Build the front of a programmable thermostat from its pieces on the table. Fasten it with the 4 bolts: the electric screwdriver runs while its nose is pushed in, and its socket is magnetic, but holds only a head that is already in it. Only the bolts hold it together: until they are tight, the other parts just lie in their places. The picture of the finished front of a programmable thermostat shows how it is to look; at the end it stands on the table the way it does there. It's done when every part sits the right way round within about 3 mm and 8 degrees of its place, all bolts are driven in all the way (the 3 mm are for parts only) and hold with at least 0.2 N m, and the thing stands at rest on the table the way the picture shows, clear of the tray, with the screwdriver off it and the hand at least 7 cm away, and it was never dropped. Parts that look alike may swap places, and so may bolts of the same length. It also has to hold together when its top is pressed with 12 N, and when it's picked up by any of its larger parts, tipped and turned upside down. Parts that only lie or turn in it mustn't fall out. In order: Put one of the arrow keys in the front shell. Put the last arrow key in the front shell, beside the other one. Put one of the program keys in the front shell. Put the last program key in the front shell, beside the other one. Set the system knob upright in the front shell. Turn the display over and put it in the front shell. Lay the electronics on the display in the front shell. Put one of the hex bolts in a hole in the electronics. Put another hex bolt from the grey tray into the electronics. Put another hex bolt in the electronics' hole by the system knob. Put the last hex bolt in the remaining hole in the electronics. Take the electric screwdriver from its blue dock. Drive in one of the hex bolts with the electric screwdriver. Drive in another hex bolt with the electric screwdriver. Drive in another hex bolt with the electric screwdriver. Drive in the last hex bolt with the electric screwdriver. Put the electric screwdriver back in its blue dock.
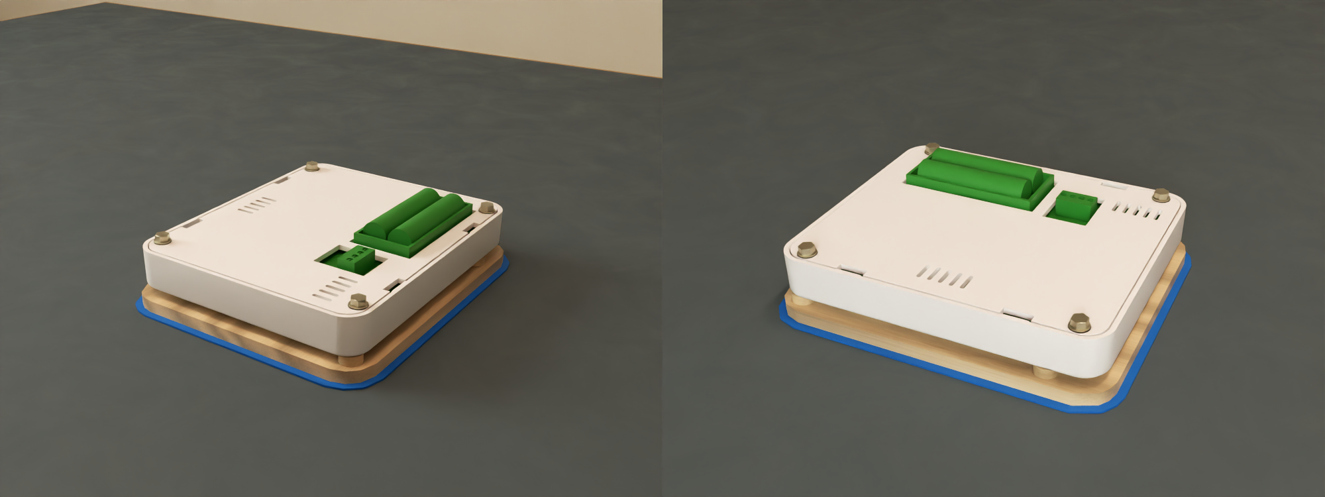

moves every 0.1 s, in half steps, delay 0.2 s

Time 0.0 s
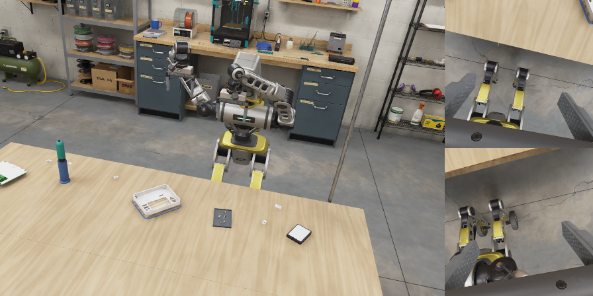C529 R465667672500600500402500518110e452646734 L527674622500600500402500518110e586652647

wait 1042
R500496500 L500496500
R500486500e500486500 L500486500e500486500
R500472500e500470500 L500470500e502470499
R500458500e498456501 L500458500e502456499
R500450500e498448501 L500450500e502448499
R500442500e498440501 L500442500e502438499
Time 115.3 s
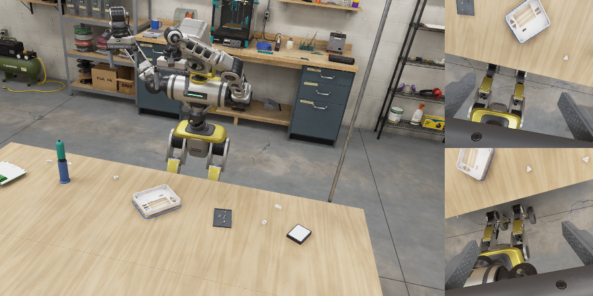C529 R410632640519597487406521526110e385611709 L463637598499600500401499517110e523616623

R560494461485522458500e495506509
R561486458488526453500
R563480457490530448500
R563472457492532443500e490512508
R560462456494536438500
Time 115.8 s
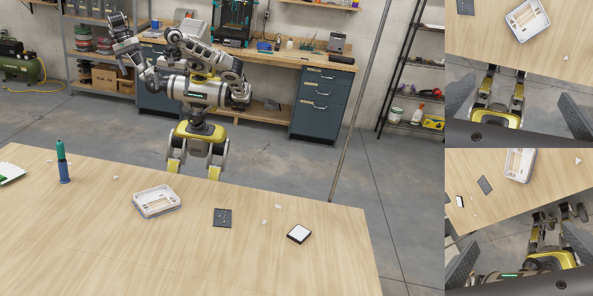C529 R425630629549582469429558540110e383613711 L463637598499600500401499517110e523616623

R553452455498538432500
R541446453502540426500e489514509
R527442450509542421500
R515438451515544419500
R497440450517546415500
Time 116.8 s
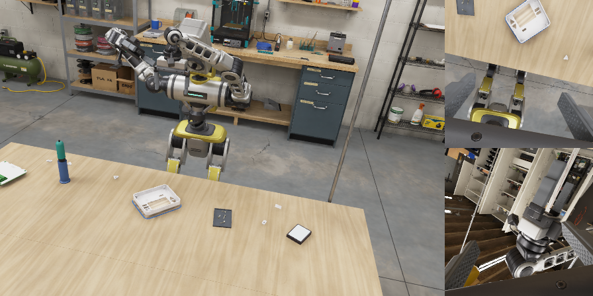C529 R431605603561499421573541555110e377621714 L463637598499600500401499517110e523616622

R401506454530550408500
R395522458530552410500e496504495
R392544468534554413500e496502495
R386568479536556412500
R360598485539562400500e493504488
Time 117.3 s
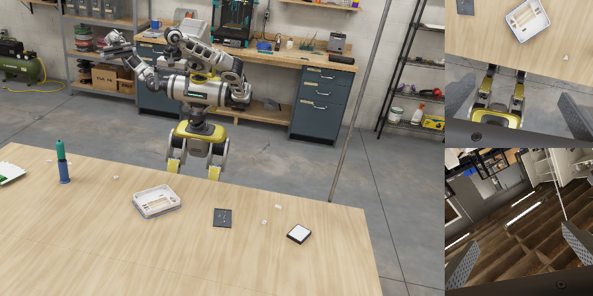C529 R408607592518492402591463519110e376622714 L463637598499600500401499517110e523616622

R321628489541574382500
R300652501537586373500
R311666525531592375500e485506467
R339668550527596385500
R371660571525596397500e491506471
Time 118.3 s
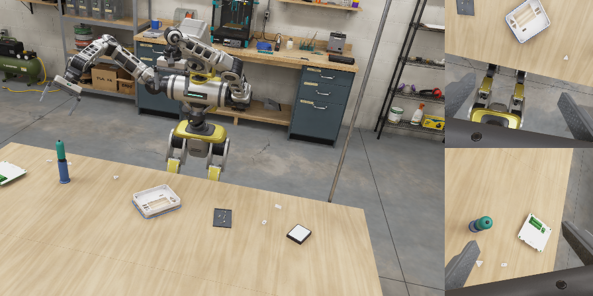C529 R337678611466585461411457485110e369627702 L463637598499600500401499517110e523616623

R490564571520566459500
R496548560517556467500
R499538550515548472500e495504489
R499528541513540478500
R502520532511530485500
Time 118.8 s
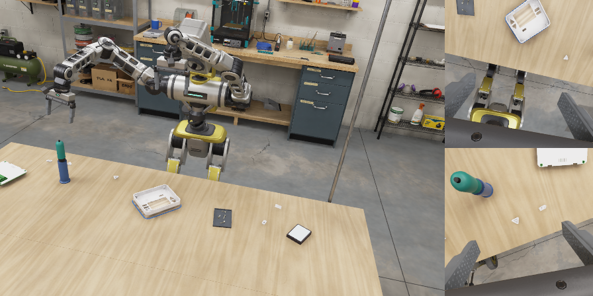C529 R333696629489599491408494539110e367630699 L463637598499600500401499517110e523616623

R502514521509520490500
R503508512504512494500
hold
hold
R500500500500500500500
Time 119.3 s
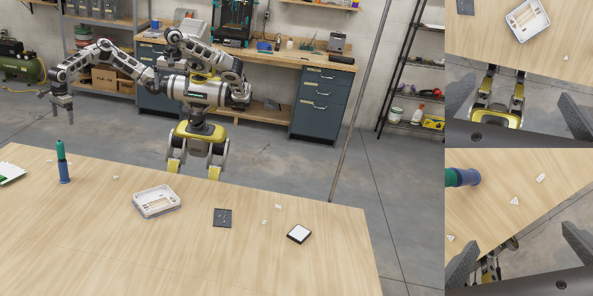C529 R334700636500600500419500558110e367630698 L463637598499600500401499517110e523616622

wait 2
R498502501500500500493
R499512498
R500526500500500500483
R501550502e493514494
R501570502500500500476
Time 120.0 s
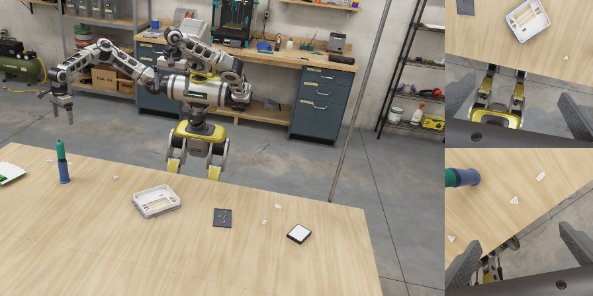C529 R334702636500600500419500558089e366631698 L463637598499600500401499517110e523616622

R501588502
R501598502500500500476
R501606502e481546484
R501608502500500500482
R498604501
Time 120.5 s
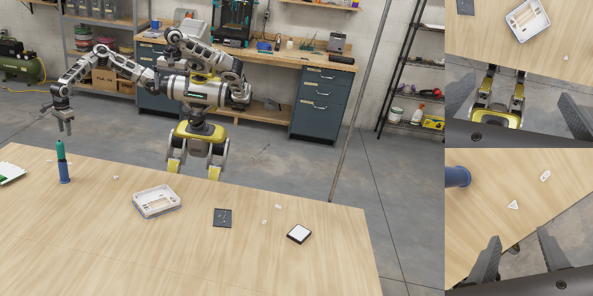C529 R334726636500600500419500558038e362641695 L463637598499600500401499517110e522616623

R497594499498500501493
R497576499e489544483
R499556498
R500534496
R501520497
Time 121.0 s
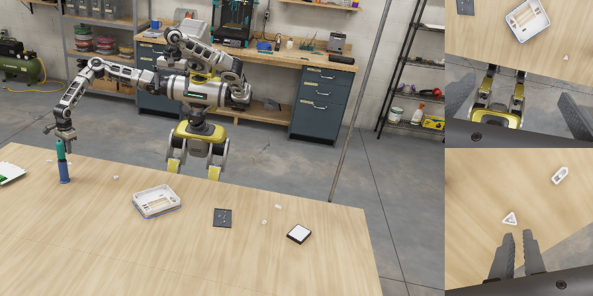C529 R333749636500600500419500558013e358654691 L463637598499600500401499517110e523616623

hold
R500502500
hold
hold
hold
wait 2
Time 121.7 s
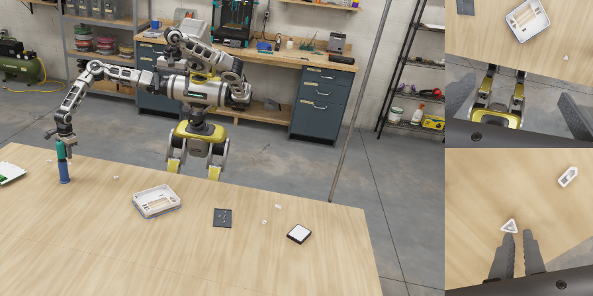C529 R334752636500600500419500558013e358655690 L463637598499600500401499517110e523616622

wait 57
R501502497
R502504495500498500500
R503508490501496502500
R506516487501494502500
R505522485499496503500
R504524488498496501500
R503518490
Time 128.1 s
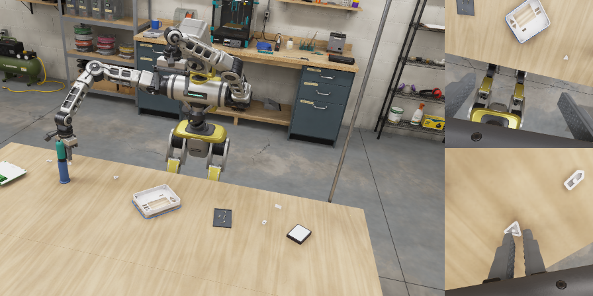C529 R335755633499600500417499556013e358655685 L463637598499600500401499517110e523616623

R500514496
R500508500
R500504500
hold
hold
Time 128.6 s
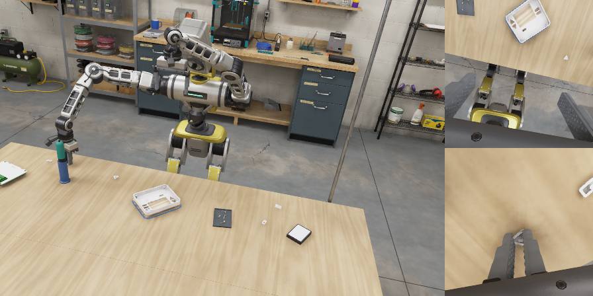C529 R335758632499600499416499555013e358657683 L463637598499600500401499517110e523616622

R500502500500500500487
hold
hold
hold
hold
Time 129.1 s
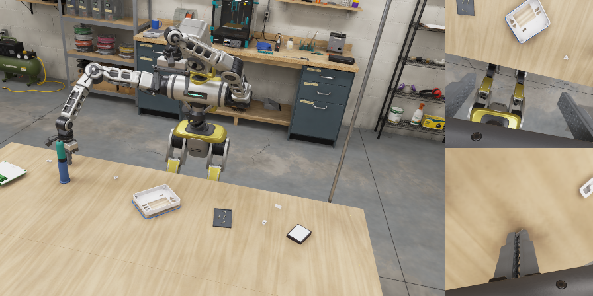C529 R335758632499600499416499555004e358657683 L463637598499600500401499517110e523616622

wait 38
R500496500
R500490500
R500482500
R501474502
R499472503
R499474503
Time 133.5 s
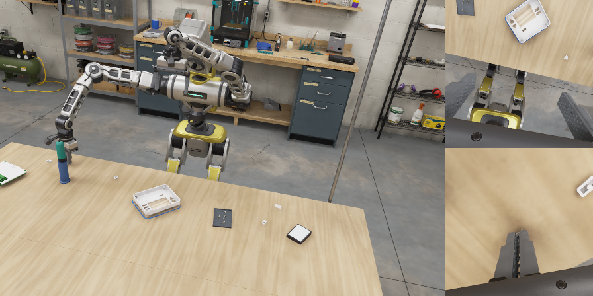C529 R335754632499600499416499555004e358655685 L463637598499600500401499517110e523616622

R500478500
R500484500
hold
R501498502
hold
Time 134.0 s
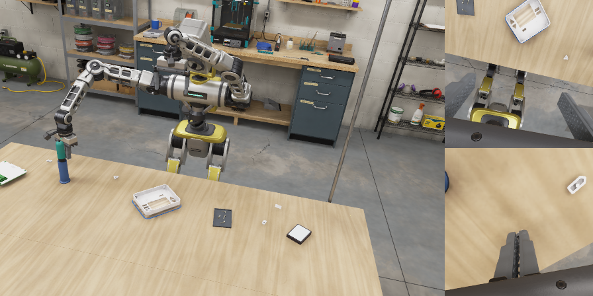C529 R335750633499600499416499555004e358654688 L463637598499600500401499517110e523616622

hold
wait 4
R500498500
R503496501
R503494503500502500500
R503494503498504501500
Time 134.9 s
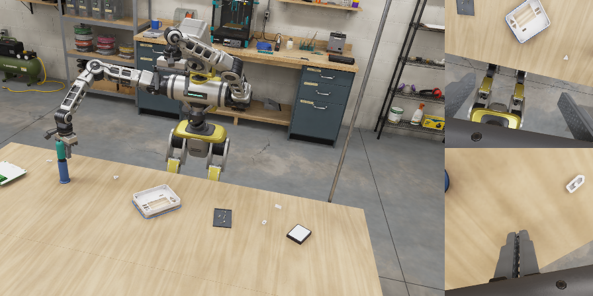C529 R335749633499600499416499555004e358654689 L463637598499600500401499517110e523616622

R505494502
R508492503500504500500
R510490504500504500500
R512490504499504503500
R515490505499506503500
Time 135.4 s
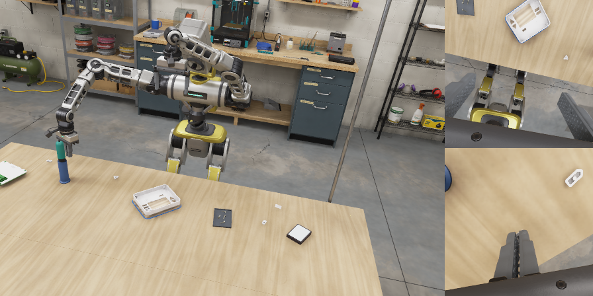C529 R337747634498600499418499557004e358653692 L463637598499600500401499517110e523616622

R520488503498506501500e502494514
R526488500498504501500e499500520
R532488498498504501500e500506522
R537488496498504501500e499514524
R540490492498502501500e497526525
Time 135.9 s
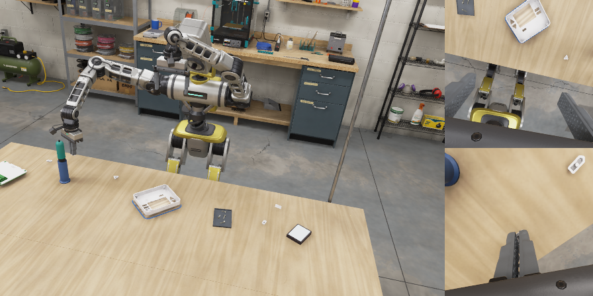C529 R344744634496600497421499561004e359652696 L463638598499600500401499517110e523616622

R537488489e496532523
R536490488498500501500e497536519
R538490487498500501500e497538514
R539488484498498501500e497536510
R541488483499496503500
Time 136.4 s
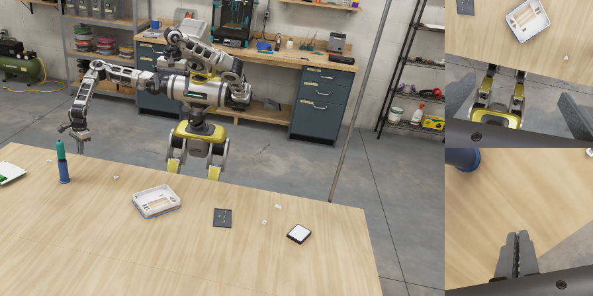C529 R353741631495600495421499562004e358660701 L463637598499600500401499517110e523616623

R542486481499494503500
R544484480496494502500
R545480478496492502500
R547478477498492501500e498530486
R549478476498490501500 Le498502501
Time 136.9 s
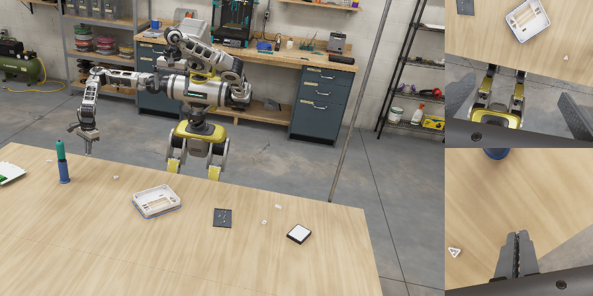C529 R365736626494600492418499557004e357669700 L463637598499600500401499517110e523616622

R550474473496488502500e498514475
R551474477498488501500 Le495506504
R550464473496486502500e498502468
R553468476498486501500
R549460476496486502500e499492466
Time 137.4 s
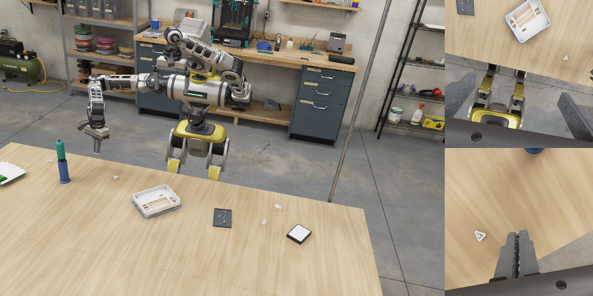C529 R377730620493599490413499549004e357674694 L463638598499600500401499517110e523616622

R548462480497484499500
R544458482496484500500e501488470
R543462485498486501500e501484470
R538460487496486502500
R537460489498486501500e501480476
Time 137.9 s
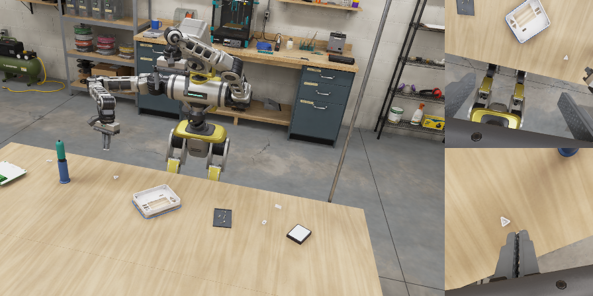C529 R389719615494599486407499536004e358672685 L463637598499600500401500517110e523616622

R532462494498488501500e503474480 Le496506502
R529462492497488499500
R524464497497490499500e501478487
R521464498498490501500 Le499498503
R519466499496492502500e501472493
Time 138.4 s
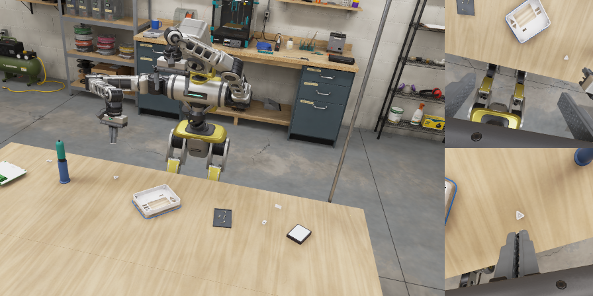C529 R398709613496599483403500526004e358666680 L463637598499600500401499517110e523615622

R515470500498494501500 Le495506504
R513470501497494499500e502470499
R510478503 Le493510505
R507474501498496501500e502470504
R506482504
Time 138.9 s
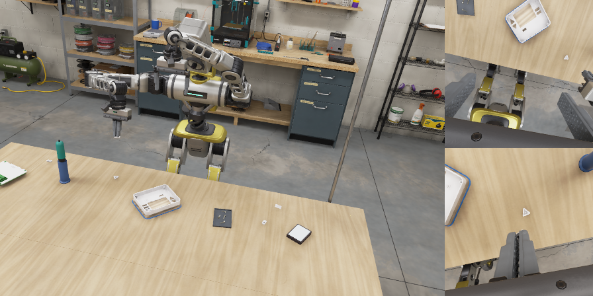C529 R402701613496598481402500520004e359661678 L463637598499600500401499517110e523615622

R505478502498498501500
R505488502e501488502
R503490501497498499500
R501492502
R501494502
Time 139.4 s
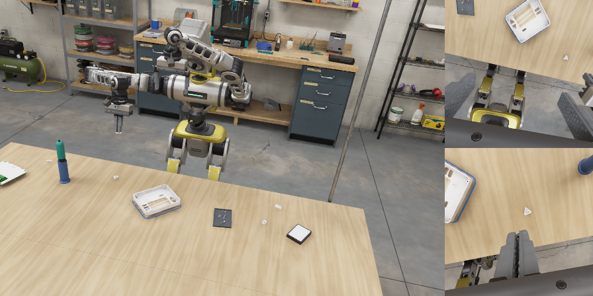C529 R403697614496598480402500518004e359657679 L463638598499600500401499517110e523616623

hold
hold
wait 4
R506504498
R514510492502504499500
R529520482504510498500
